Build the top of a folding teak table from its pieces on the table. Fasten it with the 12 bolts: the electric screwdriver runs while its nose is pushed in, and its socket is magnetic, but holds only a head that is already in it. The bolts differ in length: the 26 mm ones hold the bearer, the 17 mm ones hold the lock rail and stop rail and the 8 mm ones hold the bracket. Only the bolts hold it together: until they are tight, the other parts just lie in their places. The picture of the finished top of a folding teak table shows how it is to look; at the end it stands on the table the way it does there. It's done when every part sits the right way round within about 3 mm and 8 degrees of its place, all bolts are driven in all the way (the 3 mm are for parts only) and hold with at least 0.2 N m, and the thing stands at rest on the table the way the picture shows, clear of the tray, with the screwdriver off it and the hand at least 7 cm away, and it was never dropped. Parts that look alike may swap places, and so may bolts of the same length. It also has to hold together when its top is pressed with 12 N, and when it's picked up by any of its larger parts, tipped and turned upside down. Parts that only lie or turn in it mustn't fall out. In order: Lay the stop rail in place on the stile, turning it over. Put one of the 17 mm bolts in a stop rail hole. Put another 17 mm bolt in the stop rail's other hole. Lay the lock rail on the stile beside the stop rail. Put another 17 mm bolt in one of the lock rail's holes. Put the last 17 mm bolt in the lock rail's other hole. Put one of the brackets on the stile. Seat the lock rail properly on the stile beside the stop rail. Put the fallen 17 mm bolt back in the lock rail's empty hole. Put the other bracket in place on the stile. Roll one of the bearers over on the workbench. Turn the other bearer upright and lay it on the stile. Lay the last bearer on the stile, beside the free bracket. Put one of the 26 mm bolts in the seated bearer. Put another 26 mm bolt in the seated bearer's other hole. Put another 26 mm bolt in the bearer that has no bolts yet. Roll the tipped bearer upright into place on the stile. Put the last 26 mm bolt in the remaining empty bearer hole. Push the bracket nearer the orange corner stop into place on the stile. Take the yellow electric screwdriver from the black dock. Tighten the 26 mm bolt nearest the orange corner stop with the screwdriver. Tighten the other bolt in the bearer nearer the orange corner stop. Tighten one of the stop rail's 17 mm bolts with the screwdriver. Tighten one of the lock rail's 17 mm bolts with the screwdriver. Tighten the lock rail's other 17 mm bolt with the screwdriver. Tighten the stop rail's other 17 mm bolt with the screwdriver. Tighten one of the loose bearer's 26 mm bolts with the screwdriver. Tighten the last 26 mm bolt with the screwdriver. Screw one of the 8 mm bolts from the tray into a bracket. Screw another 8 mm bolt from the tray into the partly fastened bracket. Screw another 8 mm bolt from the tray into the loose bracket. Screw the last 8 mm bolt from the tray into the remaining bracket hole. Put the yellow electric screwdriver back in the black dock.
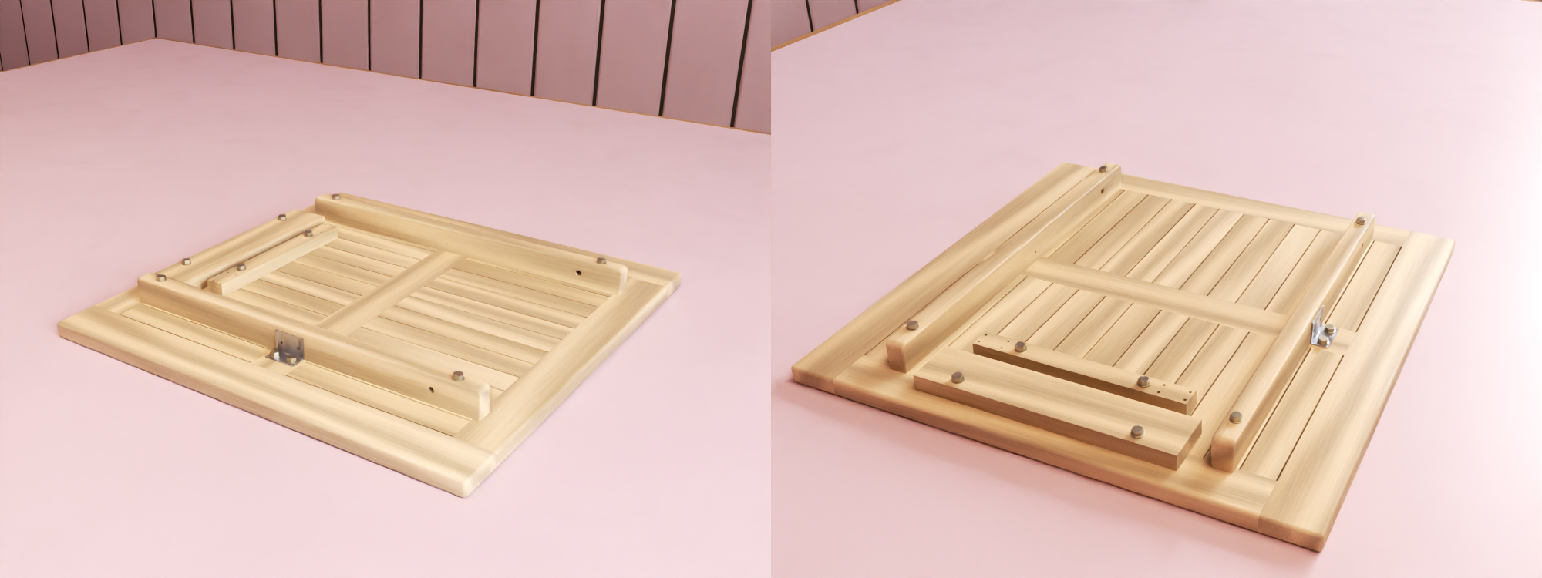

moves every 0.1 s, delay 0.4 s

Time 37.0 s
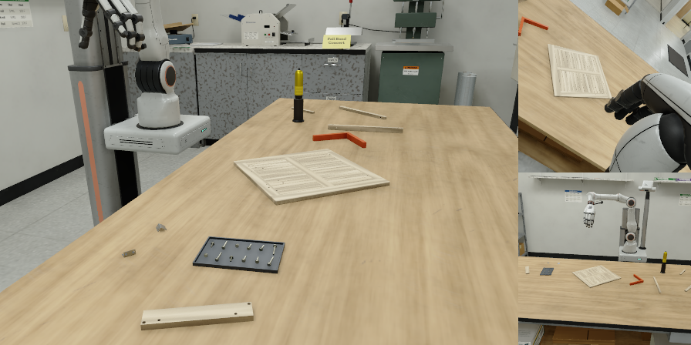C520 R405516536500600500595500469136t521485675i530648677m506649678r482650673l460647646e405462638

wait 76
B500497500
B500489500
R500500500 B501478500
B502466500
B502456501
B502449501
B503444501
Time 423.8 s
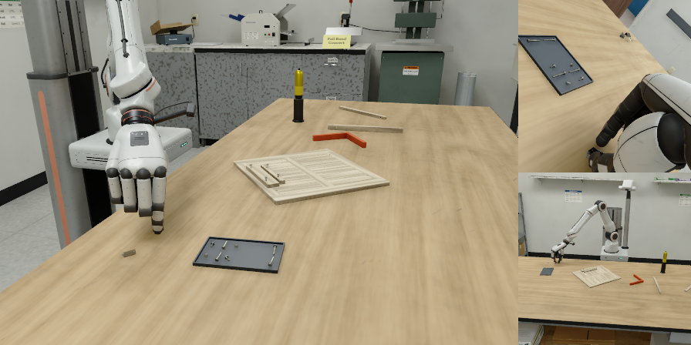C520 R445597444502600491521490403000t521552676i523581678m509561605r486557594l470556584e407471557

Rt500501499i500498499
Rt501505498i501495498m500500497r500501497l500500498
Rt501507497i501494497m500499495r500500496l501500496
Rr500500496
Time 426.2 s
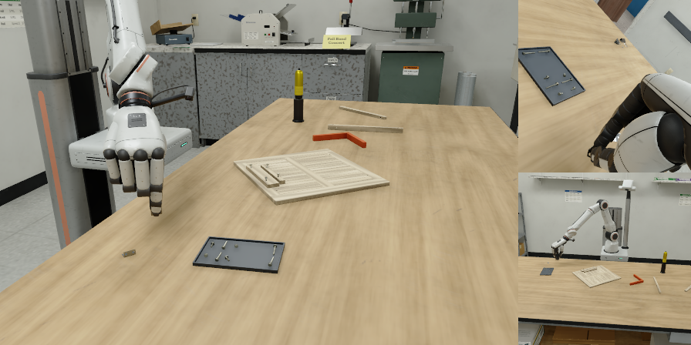C520 R445588444502600490521490403000t522558676i524575678m509564589r485561579l469560572e405468562

hold
hold
hold
R500498501
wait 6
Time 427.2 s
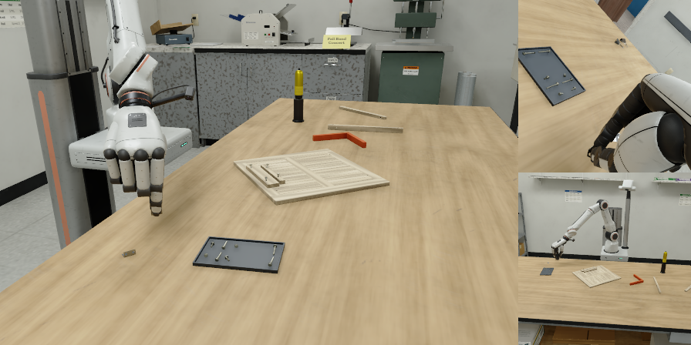C520 R445588444502600491521490403000t522558676i524575678m509564589r485561579l469560572e405468562

hold
R502499503
R505499507
R509497515
R515496524
R520495531
R524495536
R527495539500499500500
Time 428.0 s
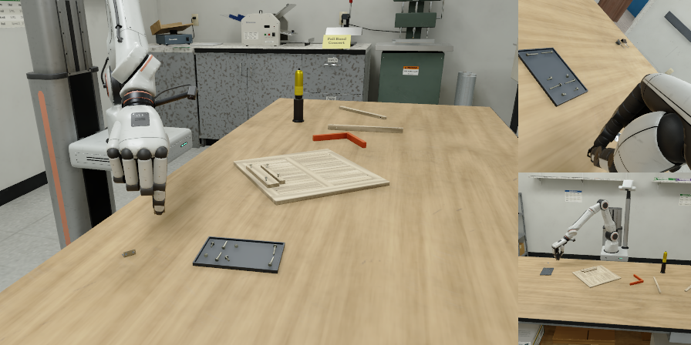C520 R447588446502600491521490403000t522558676i524575678m509564589r485561579l469560572e405468563

R528496541
R527497541
R527498541
R528499541
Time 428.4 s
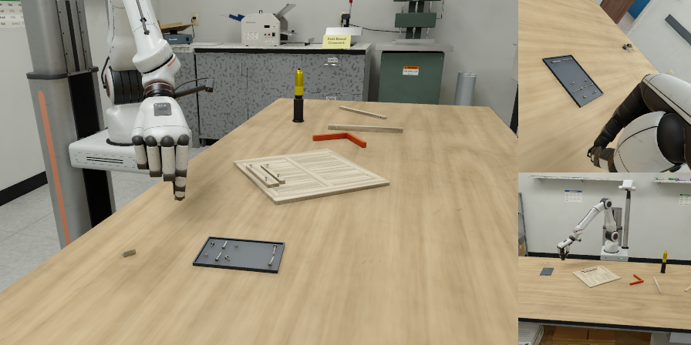C520 R456585460502599490521489403000t522558676i524575678m509564589r485561579l469560572e405465572

R528499540502499500500
R527500540
R527500540
R528500540501499500500
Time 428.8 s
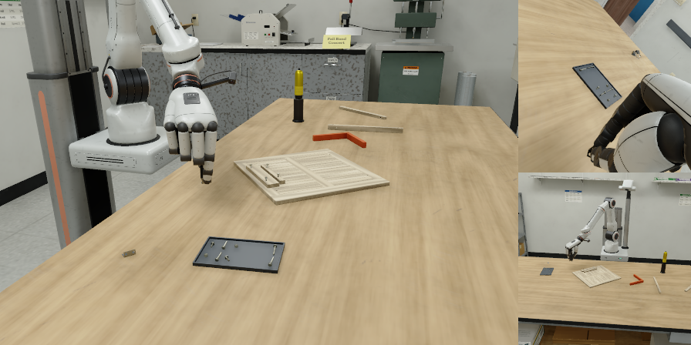C520 R468583477502599489522489403000t522558676i524575678m509564589r485561579l469560572e404463581

R528500540
R528501540
R528501541502499500500
R527501541
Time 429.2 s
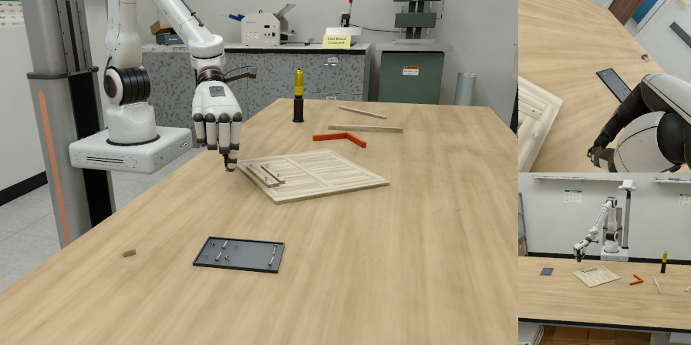C520 R481583494502599489522489403000t522558676i524575678m509564589r485561579l469560572e403463586

R527502541
R527503540502499500500
R527503540
R527502540
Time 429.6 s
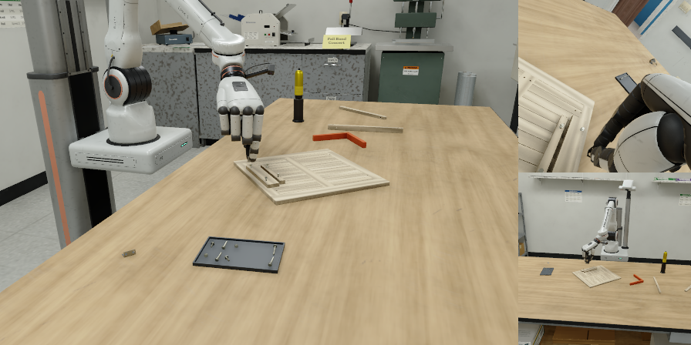C520 R493583512502599488523488403000t522558676i524575678m509564589r485561579l469560572e404463589

R527504541502499500500
R526505537
R523508532
R517510526
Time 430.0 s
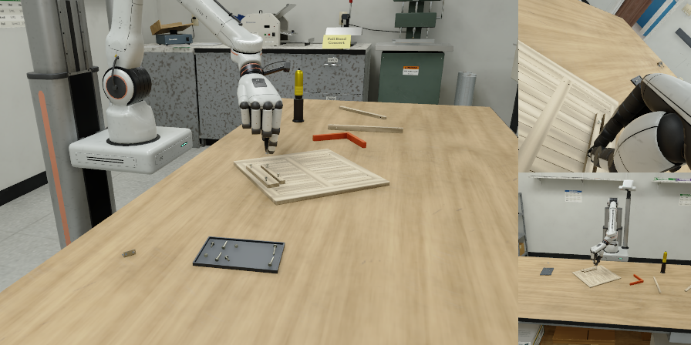C520 R505583529502599489523488403000t522558676i524575678m509564589r485561579l469560572e409463589

R511511517501499500500
R506509509
R502507503
R499504500
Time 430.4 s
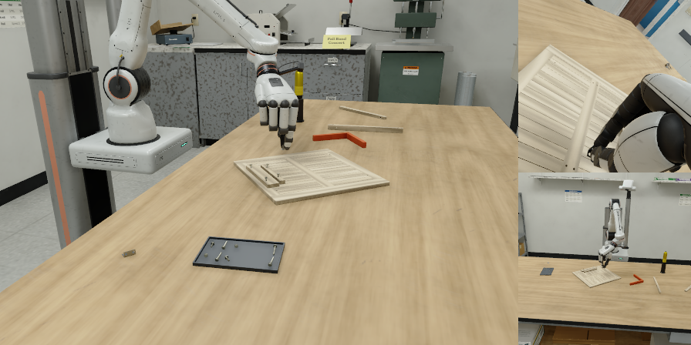C520 R515585543502599489524489404000t522558676i524575678m509564589r485561579l469560572e417465591

hold
hold
hold
hold
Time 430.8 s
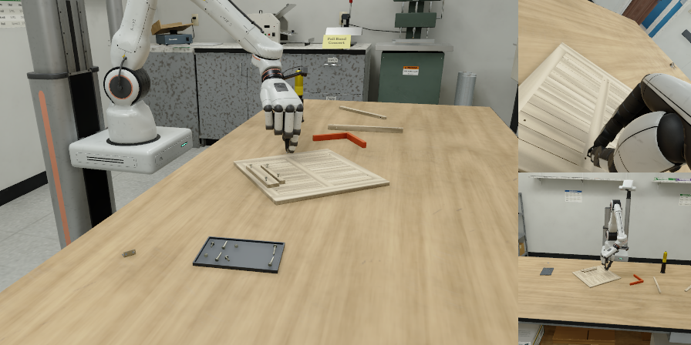C520 R519590548502599489525489404000t522558676i524575678m509564589r485561579l469560572e422466592

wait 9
R499501500
R499503500
R499506500500500499500
R499506500
R499505500
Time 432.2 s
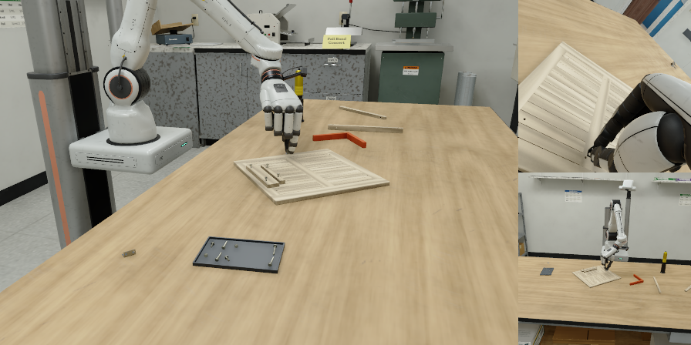C520 R519590548503599490525489404000t522558676i524575678m509564589r485561579l469560572e422466592

hold
hold
hold
hold
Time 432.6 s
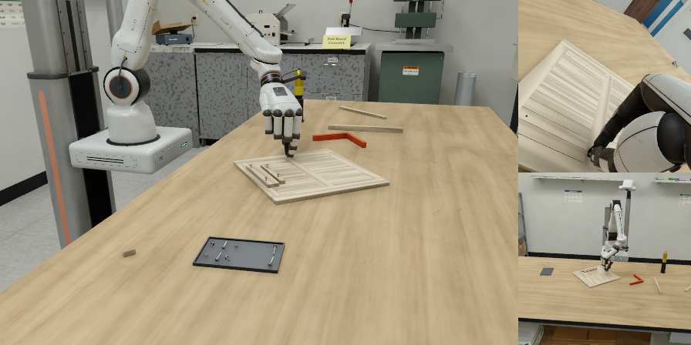C520 R519593548503599490525489404000t522558676i524575678m509564589r485561579l469560572e423467591

hold
R499500499
R499501499
R499502499
R498502499
R498502499
hold
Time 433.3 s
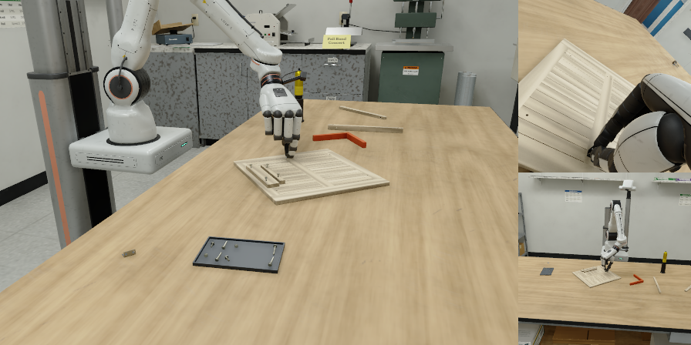C520 R519593548503599490525489404000t522558676i524575678m509564589r485561579l469560572e424467591

R499499500
hold
hold
hold
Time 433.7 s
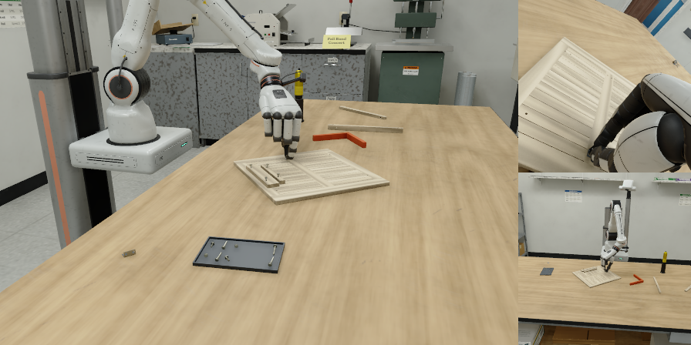C520 R518594548503599490525489404000t522559675i524574677m509564589r485561579l469560572e424467591

hold
hold
hold
hold
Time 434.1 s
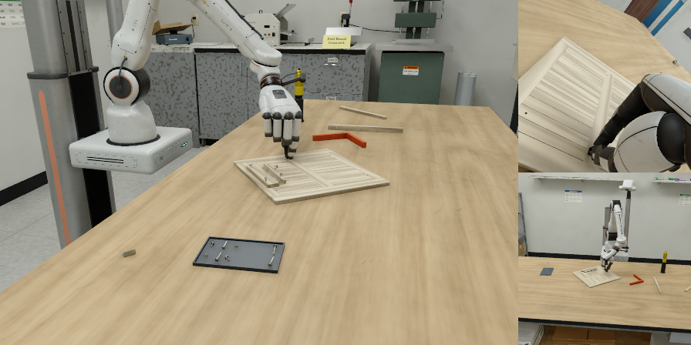C520 R518594548503599490525489404000t522560675i524573677m509564589r485561579l469560572e424467591

R500500500
hold
hold
hold
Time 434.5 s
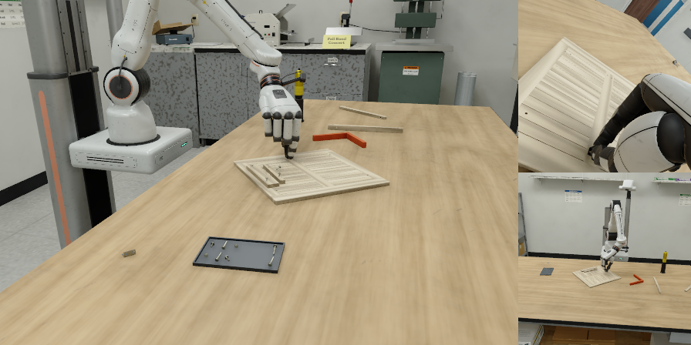C520 R518594548503599490525489404000t522560675i524573677m509564589r485561579l469560572e424467591

hold
hold
hold
hold
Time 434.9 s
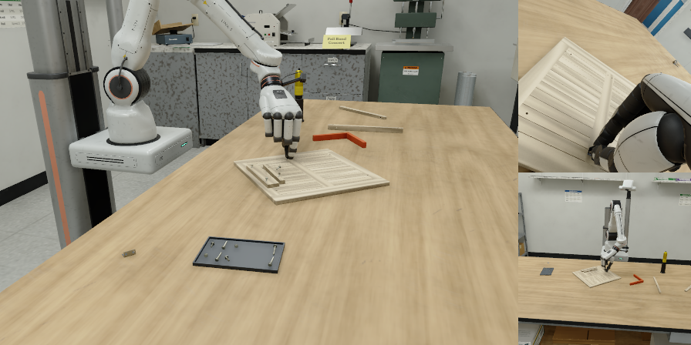C520 R518594548503599490525489404000t522560675i524573677m509564589r485561579l469560572e425467591

hold
hold
hold
hold
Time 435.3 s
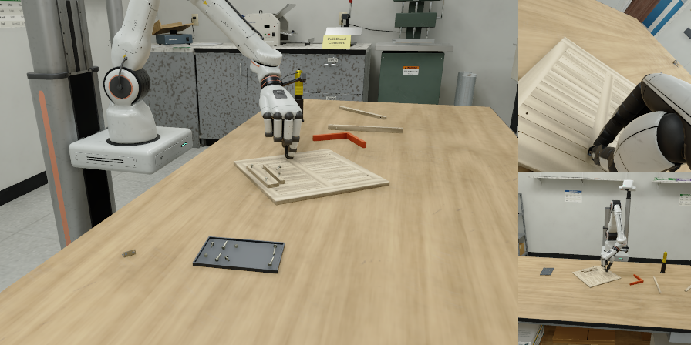C520 R518594548503599490525489404000t522560675i524573677m509564589r485561579l469560572e425467591

hold
hold
hold
hold
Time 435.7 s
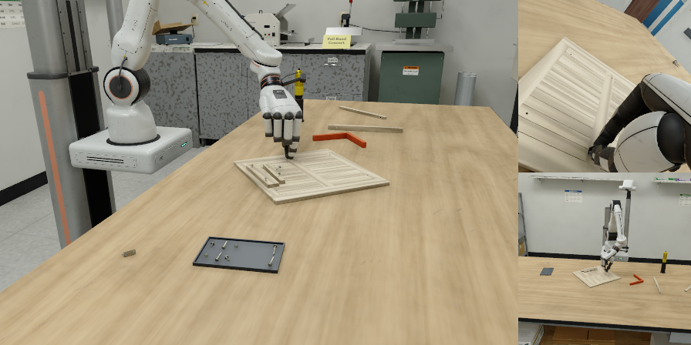C520 R518594548503599490525489404000t522560675i524573677m509564589r485561579l469560572e425467591

hold
hold
hold
hold
